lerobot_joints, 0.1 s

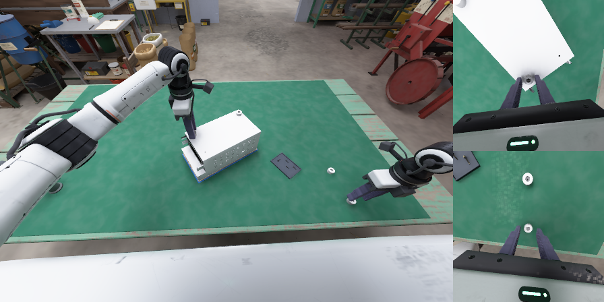R joints 8 96 -42 109 -96 56 19, 303 -493 49, 0 0 -100, -2 -100 0, 44. L joints 70 15 -62 67 -117 102 -46, 561 109 151, 0 0 -100, -100 1 0, 36. Torso joints 392. Base. Camera 143 -4 591, 58 -3 -81, -5 -100 0
{"right_j1.pos": 7.9, "right_j2.pos": 96.2, "right_j3.pos": -42.1, "right_j4.pos": 109.0, "right_j5.pos": -95.7, "right_j6.pos": 55.8, "right_j7.pos": 18.8, "right_grip.pos": 34, "left_j1.pos": 69.6, "left_j2.pos": 15.0, "left_j3.pos": -62.4, "left_j4.pos": 67.3, "left_j5.pos": -117.3, "left_j6.pos": 101.5, "left_j7.pos": -46.0, "left_grip.pos": 28, "t1.pos": 391.9, "forward.pos": 0.0, "left.pos": 0.0, "turn_left.pos": 0.0}

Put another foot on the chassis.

{"right_j1.pos": 7.2, "right_j2.pos": 94.3, "right_j3.pos": -42.7, "right_j4.pos": 107.9, "right_j5.pos": -97.6, "right_j6.pos": 55.0, "right_j7.pos": 19.2, "right_grip.pos": 34, "left_j1.pos": 69.6, "left_j2.pos": 15.0, "left_j3.pos": -62.4, "left_j4.pos": 67.3, "left_j5.pos": -117.3, "left_j6.pos": 101.5, "left_j7.pos": -46.0, "left_grip.pos": 28, "t1.pos": 391.9, "forward.pos": 0.0, "left.pos": 0.0, "turn_left.pos": 0.0}
